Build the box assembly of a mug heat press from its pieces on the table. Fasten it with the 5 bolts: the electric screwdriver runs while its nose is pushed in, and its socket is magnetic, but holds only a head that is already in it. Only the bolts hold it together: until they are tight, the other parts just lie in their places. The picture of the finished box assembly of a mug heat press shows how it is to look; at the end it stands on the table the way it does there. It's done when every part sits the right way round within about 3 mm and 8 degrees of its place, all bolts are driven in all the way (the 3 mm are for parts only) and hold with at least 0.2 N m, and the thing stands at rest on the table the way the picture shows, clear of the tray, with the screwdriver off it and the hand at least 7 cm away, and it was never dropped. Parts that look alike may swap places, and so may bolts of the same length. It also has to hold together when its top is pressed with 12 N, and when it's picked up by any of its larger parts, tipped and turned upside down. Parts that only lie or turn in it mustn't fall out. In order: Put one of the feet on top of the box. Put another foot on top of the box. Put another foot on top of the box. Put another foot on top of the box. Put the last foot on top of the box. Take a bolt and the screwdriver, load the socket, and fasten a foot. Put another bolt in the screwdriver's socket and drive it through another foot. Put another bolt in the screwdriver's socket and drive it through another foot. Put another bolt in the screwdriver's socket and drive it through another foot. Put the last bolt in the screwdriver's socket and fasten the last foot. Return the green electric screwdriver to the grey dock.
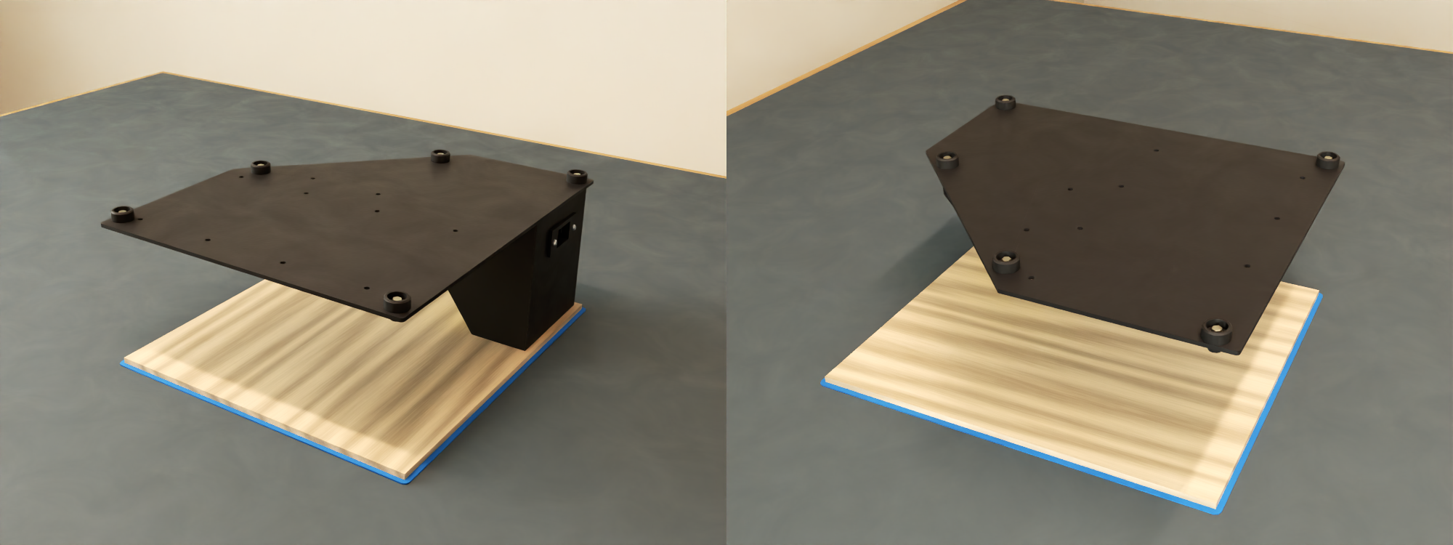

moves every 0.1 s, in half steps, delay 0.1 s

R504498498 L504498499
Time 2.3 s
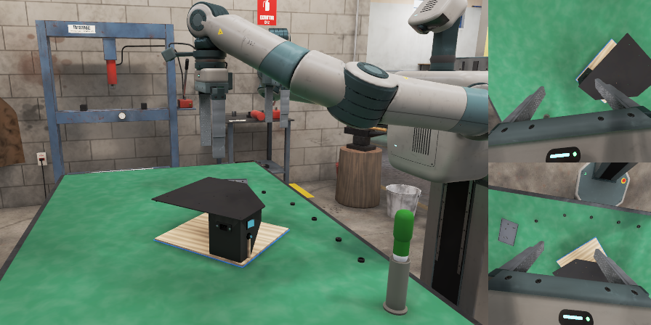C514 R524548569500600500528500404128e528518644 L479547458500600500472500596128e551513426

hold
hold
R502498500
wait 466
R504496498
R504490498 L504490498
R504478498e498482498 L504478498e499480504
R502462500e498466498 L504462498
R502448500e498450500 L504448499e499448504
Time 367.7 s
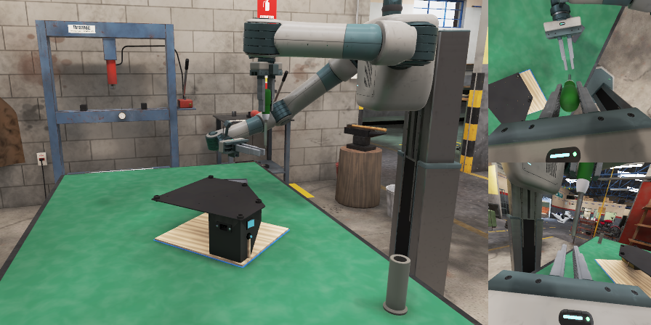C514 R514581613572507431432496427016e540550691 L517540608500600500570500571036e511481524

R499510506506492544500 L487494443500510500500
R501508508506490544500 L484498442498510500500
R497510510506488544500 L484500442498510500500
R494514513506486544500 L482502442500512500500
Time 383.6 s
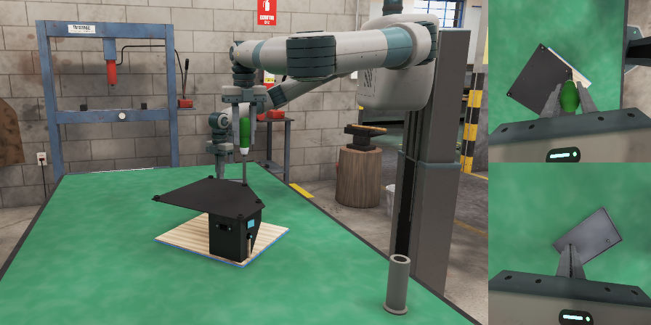C514 R471623656500600500572500431002e537534705 L497559542500600501596500528036e534495465

hold
hold
hold
hold
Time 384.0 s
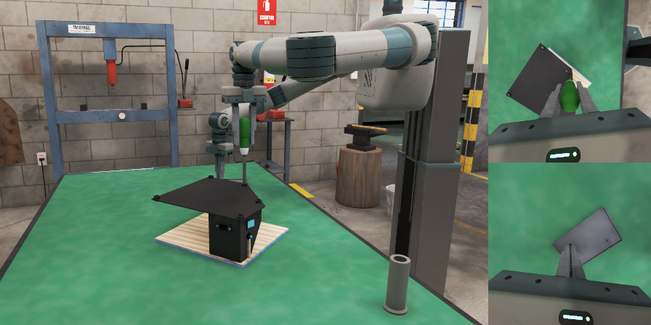C514 R471623656500600500572500431002e537534705 L497559542500600501596500528036e534495465

hold
hold
hold
L504506499
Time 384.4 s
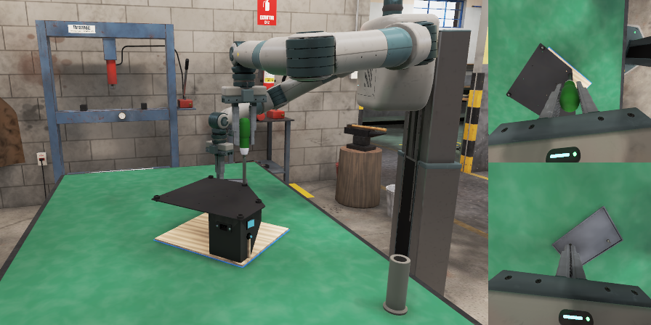C514 R471623656500600500572500431002e537534705 L497559542500600500596500528036e534495465

hold
hold
hold
hold
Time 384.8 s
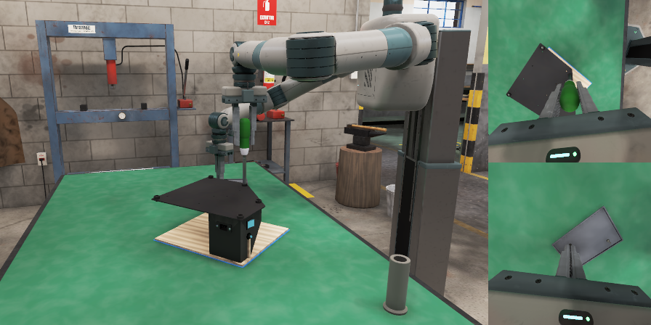C514 R471623656500600500572500431002e537534705 L498559542500600500596500528036e534495465

L502504500
hold
hold
hold
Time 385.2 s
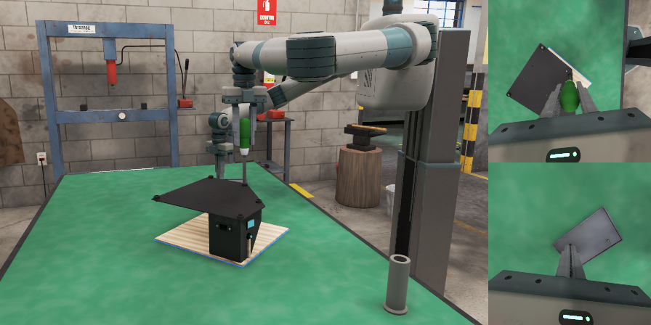C514 R471623656500600500572500431002e537534705 L498560542500600500596500528036e534495465

L502506500
hold
hold
hold
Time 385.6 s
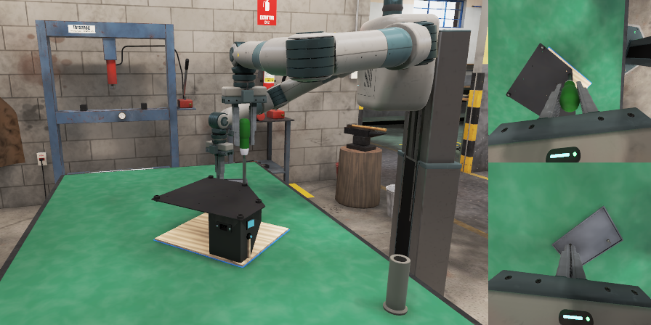C514 R471623656500600500572500431002e537534705 L497560542500600500596500528036e534496465

hold
hold
hold
hold
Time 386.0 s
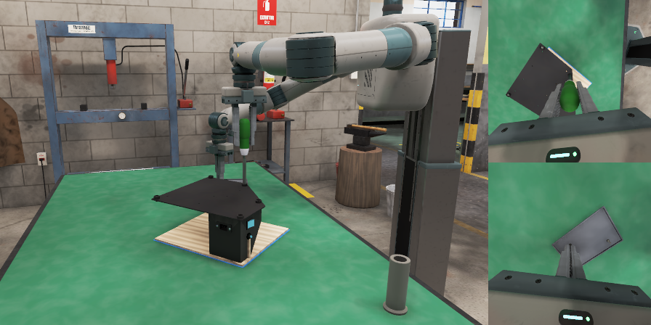C514 R471623656500600500572500431002e537534705 L497560542500600500596500528036e534496465

L504506499
hold
L502506500
hold
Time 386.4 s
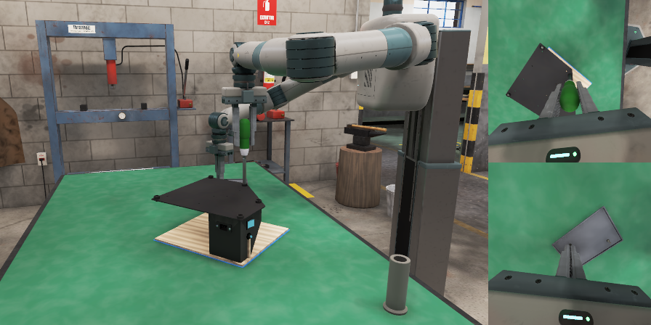C514 R471623656500600500572500431002e537534705 L498560542500600500596500528036e534496465

hold
hold
hold
hold
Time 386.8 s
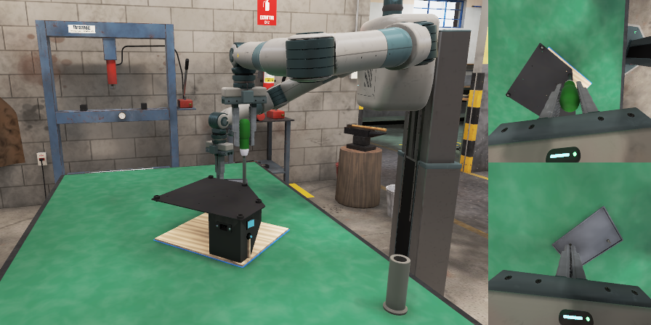C514 R471623656500600500572500431002e537534705 L497560542500600500596500528036e534496466

hold
hold
hold
hold
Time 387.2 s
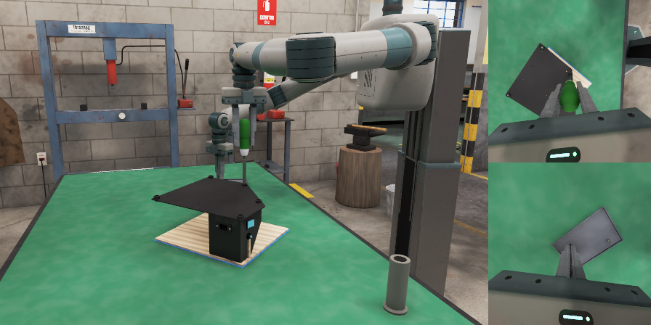C514 R471623656500600500572500431002e537534705 L497560542500600501596500529036e534496465

hold
L502502500
L504500499
L504498499
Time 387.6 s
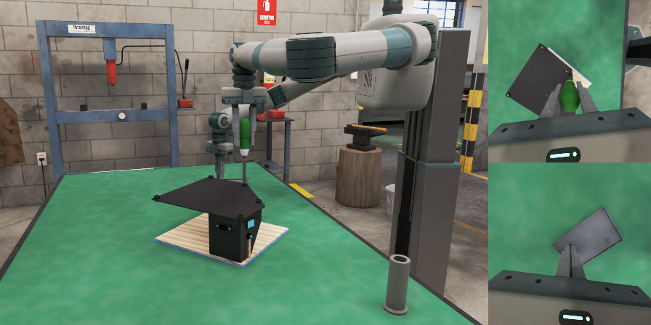C514 R471623656500600500572500431002e537534705 L497560542500600500596500528036e534496465

L504496499
hold
hold
hold
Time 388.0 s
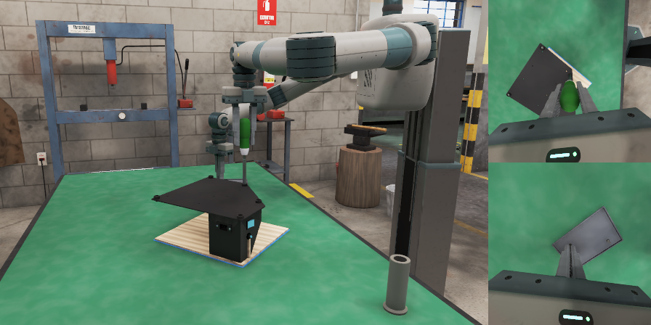C514 R471623656501600500572500431002e537534705 L498560542500600501596500528036e534496465

hold
hold
hold
hold
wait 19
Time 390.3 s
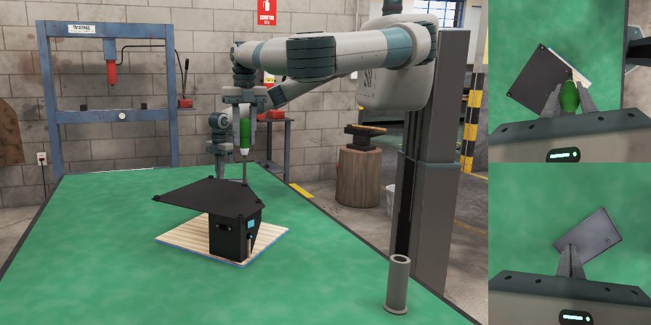C514 R471623656500600500572500431002e537534705 L498560542500600501596500528036e534495465

hold
hold
hold
hold
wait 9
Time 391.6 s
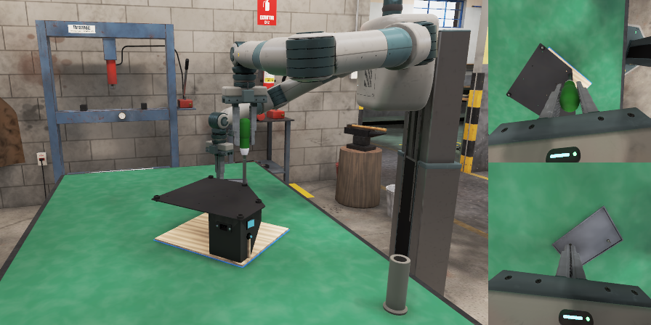C514 R471623656500600500572500431002e537534705 L498560542500600501596500528036e534495465

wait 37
R504484498 L502494500
R505464495500502500500 L502486500
R518446480495508493500 L502472500e496480502
R537440459490518483500 L502456500
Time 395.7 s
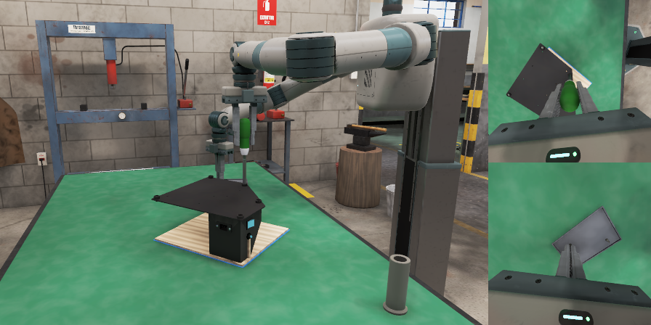C514 R471621655500600500572500431002e537533706 L498559542500600501596500528036e534495465

R555452440486526474500 L509452507
R561470430486530470500 L514462518
R563484425486532468500 L520474530
R561488424488532467500 L525486537
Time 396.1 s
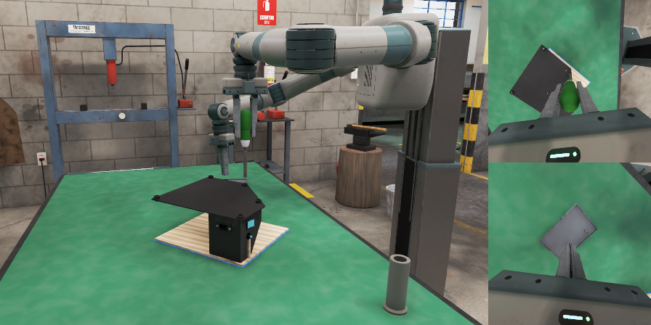C514 R479612647512599492561486422002e536532705 L499553543500600501596500528036e533491466

R561486426490532467500e488518469 L529492539
R561482426489532465500 L531496540500502500500
R559480426489532465500 L531496538
R557480426491530465500 L529498541
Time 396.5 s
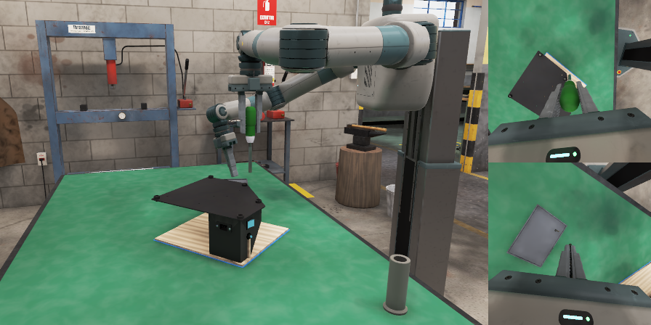C514 R489611633529594482540470413002e535535700 L503551550500600500596500528036e530491470

R555480426493530465500 L529500541
R553480427495530464500 L529502539
R551478427495530462500 L531502538
R549478427495528462500 L531502538
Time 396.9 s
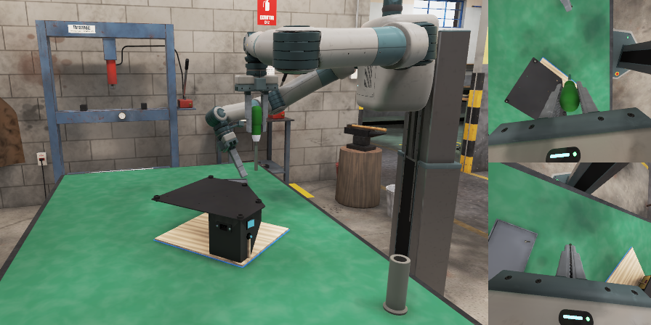C514 R499607620544585471516460410002e534539695 L508552557500600500596500528036e527491475

R547480427497528462500 L531502540e480500535
R545480430497528462500e499522462 L531502540
R541480430499528462500 L531504540
R537478431499526462500 L529504541
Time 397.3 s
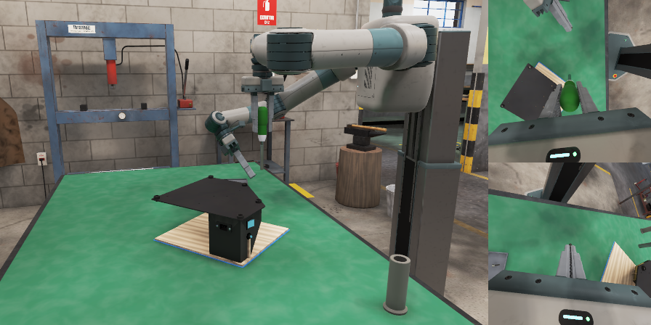C514 R507604607556572460490458410002e534545689 L513553564500600500596500528036e524492480

R535484431501526462500 L527512535
R531484431501524460500 L522512529
R530486434501524460500 L515514520
R528488434501524460500 L509512511
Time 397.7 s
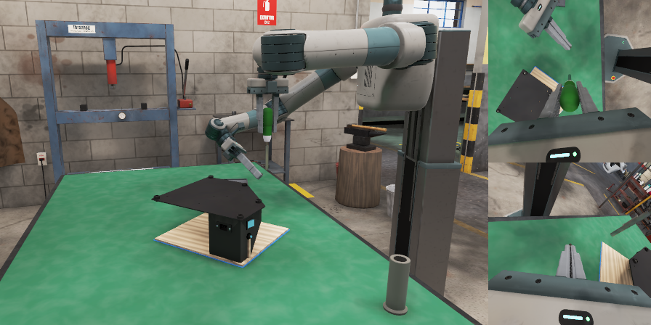C514 R513601596564560452469463413002e535548682 L517554570500600500596500528036e521492486

R524490434503524459500 L504508503
R520490433503522459500
R516492433503520459500
R514494436503520459500
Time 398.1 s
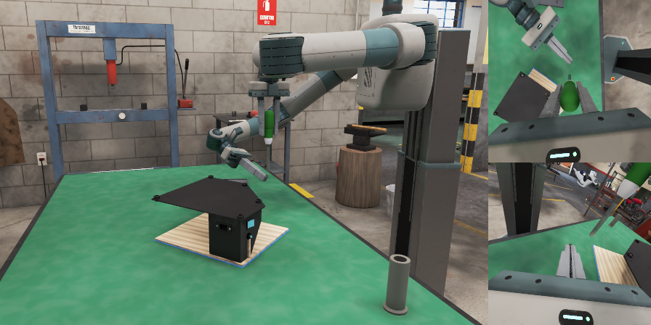C514 R517599585570543443448475418002e536554674 L518557572500600501596500528036e521494487

R513498442503518461500
R508498451504516465500
R505498461502512471500
R504498471501508480500
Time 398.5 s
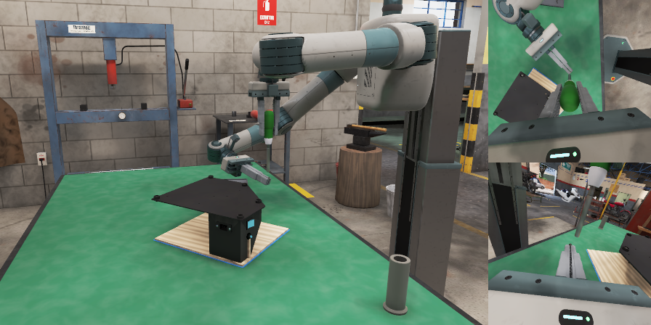C514 R519599573571525435434493425002e538558664 L518557572500600501596500528036e521494487

R504498483500504488500
L502498502498500502500
R502498500
hold
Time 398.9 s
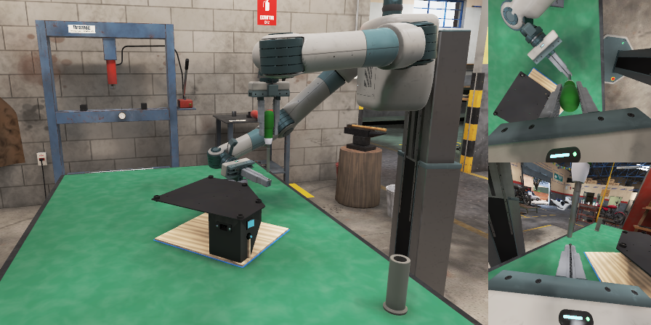C514 R519599569571518432431500428002e538559660 L518557572500600501596500528036e521494487

hold
L502496500
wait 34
L504498499
L505506493
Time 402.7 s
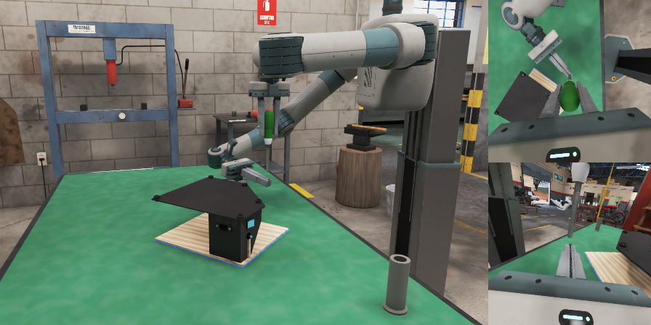C514 R519599569571518432431500428002e538559660 L518557572499600500596501528036e521494487

L508518487
L508520485
L506516487
L505512493
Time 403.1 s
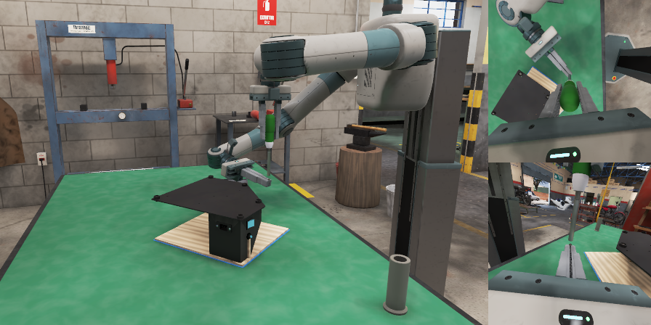C514 R519599569571518432431500428002e538559660 L519560570499600500596501528036e522496486

L504510499
L504508501
L502506502
L502504500
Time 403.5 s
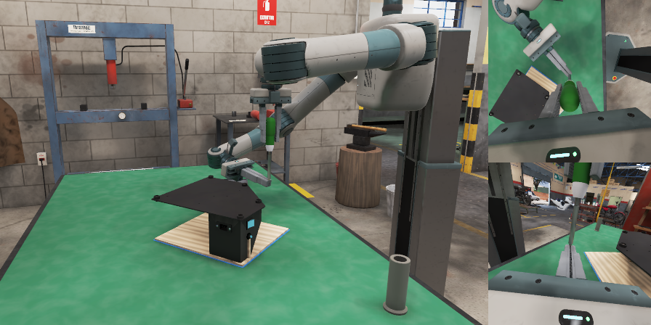C514 R519599569571518432431500428002e538559660 L519562569499600500596501528036e522497485

L502506500
L502506500
L504506501
L504506501
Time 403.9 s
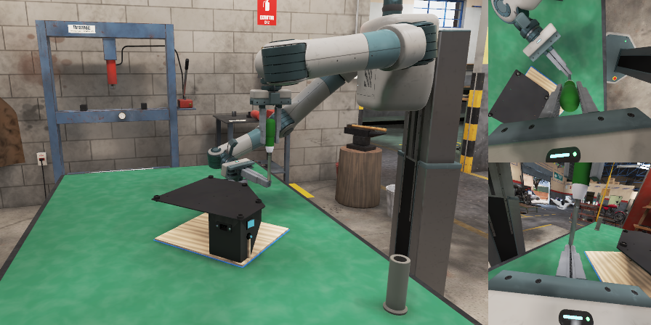C514 R519599569571519432431500428002e538559660 L519563569499600500596500528036e522498485

L504506501
R502492500495500495500
R502492498491500489500 L502506500
R504494498486500486500
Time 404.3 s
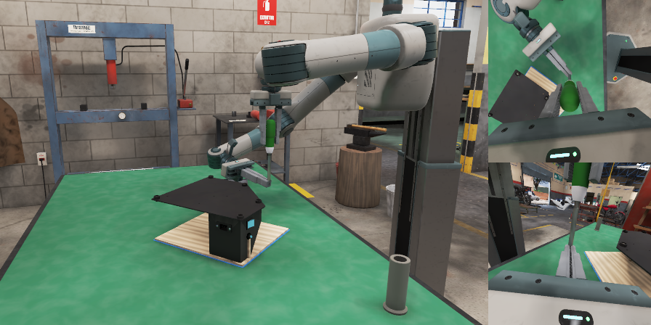C514 R519599569571518432431500428002e538559660 L519564569499600500596501528036e522499485

R504494498484500484500
R504494499486500486500
R506492499488500487500
L504500501
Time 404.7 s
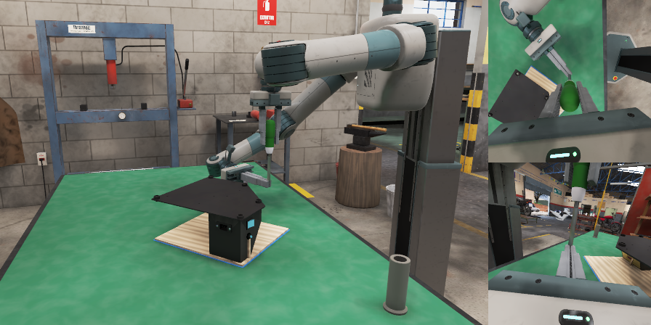C514 R519599568572506431431500428001e539560653 L519564569499600500596501528036e522499485

R506494499496500497500 L504498501
L504496501
R504494501 L504494501
hold
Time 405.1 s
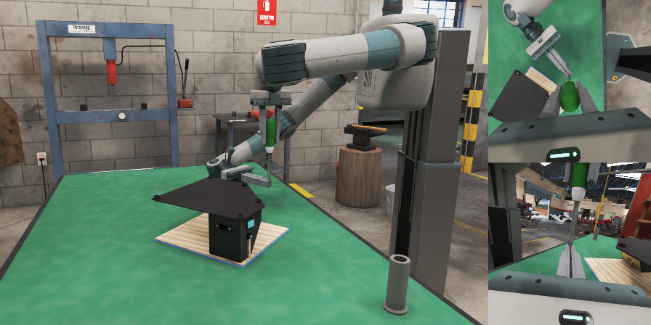C514 R519599568572502431431500428002e539560651 L519564569499600500596501528036e522498485

hold
hold
L502498502
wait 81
R502498502500500500514
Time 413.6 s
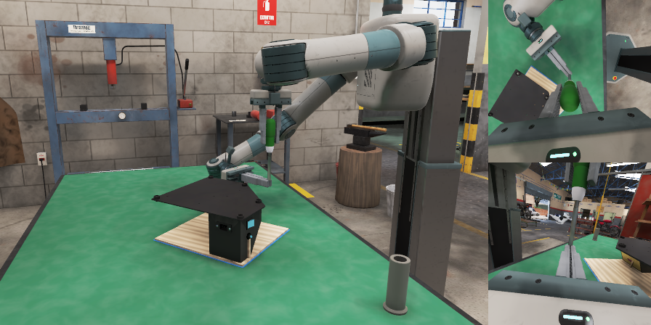C514 R519599568572502431431500428002e539560651 L519563569499600500596501528036e522498485

hold
hold
hold
R499500506 L502494502
R486508520500500502500 L502486502
